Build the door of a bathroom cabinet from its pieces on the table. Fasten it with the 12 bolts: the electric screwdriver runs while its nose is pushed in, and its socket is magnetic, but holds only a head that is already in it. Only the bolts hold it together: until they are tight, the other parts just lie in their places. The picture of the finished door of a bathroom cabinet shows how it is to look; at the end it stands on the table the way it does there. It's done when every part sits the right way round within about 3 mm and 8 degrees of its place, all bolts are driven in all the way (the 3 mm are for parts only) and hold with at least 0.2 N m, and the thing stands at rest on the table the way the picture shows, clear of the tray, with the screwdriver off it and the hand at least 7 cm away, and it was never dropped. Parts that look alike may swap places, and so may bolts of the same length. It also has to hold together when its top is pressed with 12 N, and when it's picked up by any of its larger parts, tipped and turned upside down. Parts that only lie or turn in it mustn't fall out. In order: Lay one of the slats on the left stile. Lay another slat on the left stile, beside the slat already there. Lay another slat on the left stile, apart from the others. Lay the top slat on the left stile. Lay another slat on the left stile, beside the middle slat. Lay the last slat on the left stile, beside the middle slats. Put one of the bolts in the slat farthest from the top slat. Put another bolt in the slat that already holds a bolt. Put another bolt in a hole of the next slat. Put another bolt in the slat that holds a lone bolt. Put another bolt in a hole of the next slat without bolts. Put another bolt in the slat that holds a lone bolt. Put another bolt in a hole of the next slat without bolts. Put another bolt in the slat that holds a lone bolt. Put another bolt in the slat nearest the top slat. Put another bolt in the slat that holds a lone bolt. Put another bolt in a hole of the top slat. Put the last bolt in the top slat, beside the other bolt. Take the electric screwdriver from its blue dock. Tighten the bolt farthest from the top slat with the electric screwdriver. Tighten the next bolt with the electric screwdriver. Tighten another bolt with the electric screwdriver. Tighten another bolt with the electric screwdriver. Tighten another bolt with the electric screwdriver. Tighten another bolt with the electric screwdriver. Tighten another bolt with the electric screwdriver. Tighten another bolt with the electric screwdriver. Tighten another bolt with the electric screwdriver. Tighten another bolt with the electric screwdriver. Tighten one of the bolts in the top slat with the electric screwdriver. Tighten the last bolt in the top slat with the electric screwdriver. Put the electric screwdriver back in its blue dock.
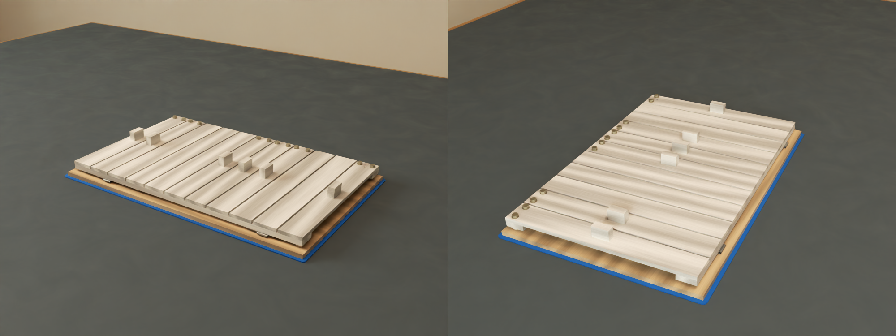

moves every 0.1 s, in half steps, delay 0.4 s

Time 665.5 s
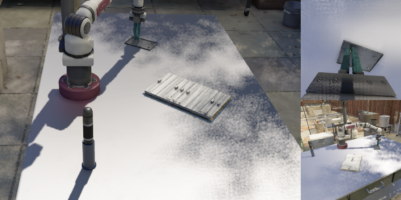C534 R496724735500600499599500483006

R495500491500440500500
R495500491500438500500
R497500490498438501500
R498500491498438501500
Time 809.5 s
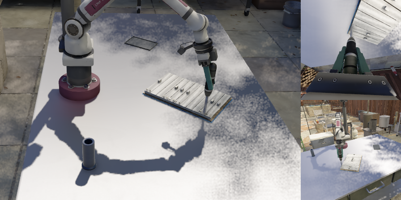C534 R571689568533594490528500596031

hold
hold
R500508500
hold
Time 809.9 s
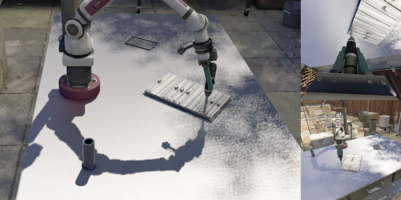C534 R571689568533594490528500596031

hold
hold
hold
hold
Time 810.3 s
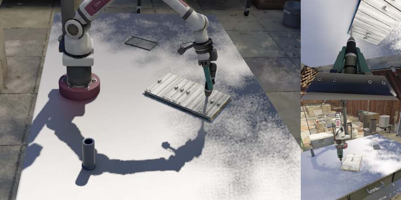C534 R571689568533594490528500596031

hold
R500508500
hold
hold
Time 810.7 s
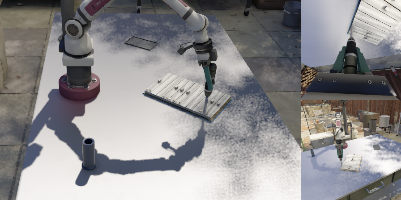C534 R571689568533594490528500596031

hold
R502508499
hold
hold
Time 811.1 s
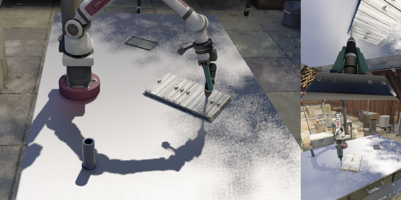C534 R571689568533594490528500596031

hold
hold
hold
hold
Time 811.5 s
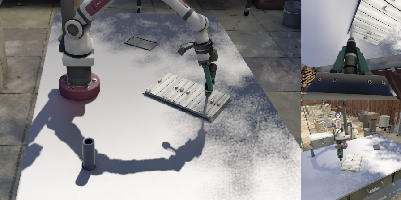C534 R571690568533594490528500596031

hold
hold
hold
hold
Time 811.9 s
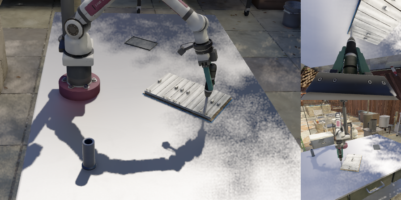C534 R571690568533594490528500596031

hold
hold
hold
hold
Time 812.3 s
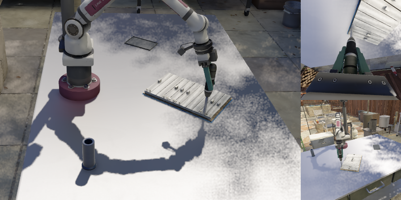C534 R571690568533594491528500596031

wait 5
R500502500
R500492500
R500486500
R500478500
R495476504
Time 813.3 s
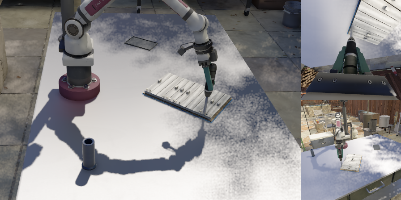C534 R571690568533594490528500596031

R486486509
R482498510
R486504509
R494508505
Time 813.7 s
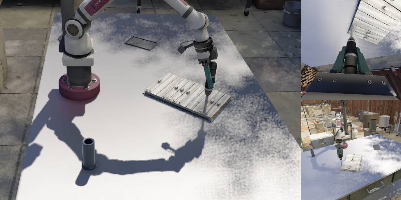C534 R570686568533594490529500596031

R498508501
hold
R500502500
hold
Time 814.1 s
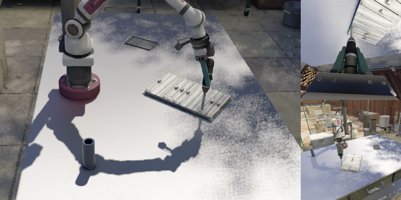C534 R568686570533594490528500596031

hold
hold
hold
hold
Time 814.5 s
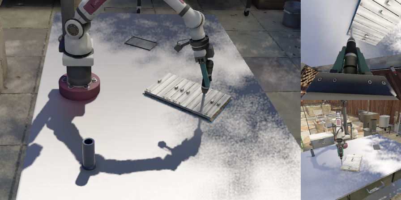C534 R568687570533594490529500596031

hold
R497500500
hold
R497500500
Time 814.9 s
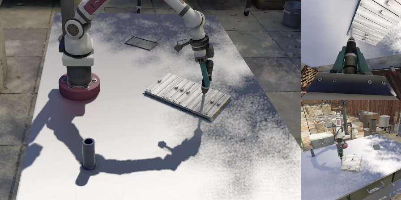C534 R568687570533594490528500596031

hold
R500504500
R500506500
R499506498
R499508498
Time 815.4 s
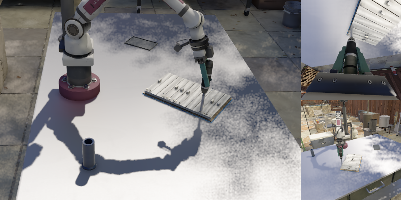C534 R567687570533594490528500596031

R500510500
R500510500
hold
hold
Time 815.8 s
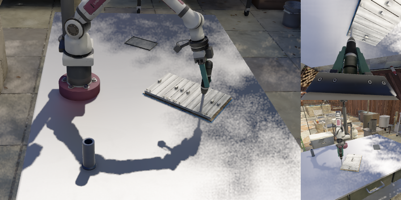C534 R567688570533594491529500596031

hold
R500508500
hold
hold
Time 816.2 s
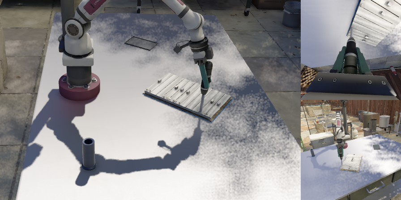C534 R567689570533594490529500596031

hold
hold
hold
hold
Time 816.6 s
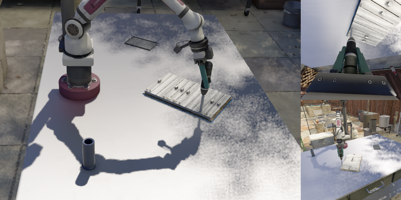C534 R567689570533594490528500596031

hold
R499508498
hold
hold
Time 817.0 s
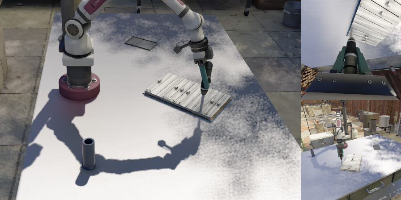C534 R567689570533594490528500596031

R499506498498500501500
hold
hold
R502508499
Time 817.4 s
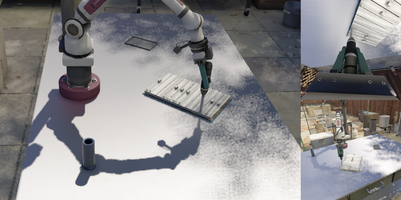C534 R567689570533594491528500596031

hold
hold
R499506498
hold
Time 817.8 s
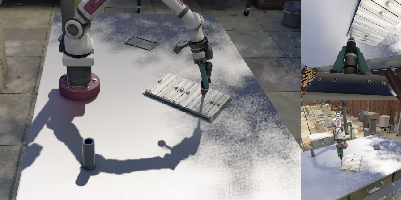C534 R567689570533594491529500596031

hold
hold
hold
hold
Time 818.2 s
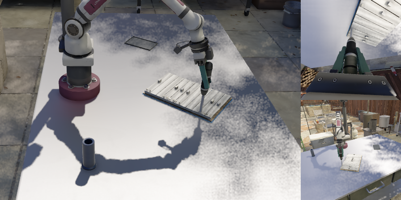C534 R567689570533594491528500596031

hold
R499508498
hold
hold
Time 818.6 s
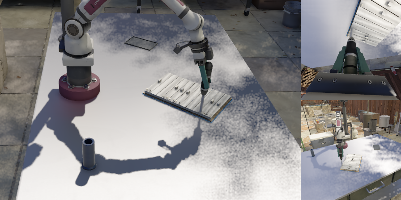C534 R567689570533594491528500596031

hold
hold
hold
hold
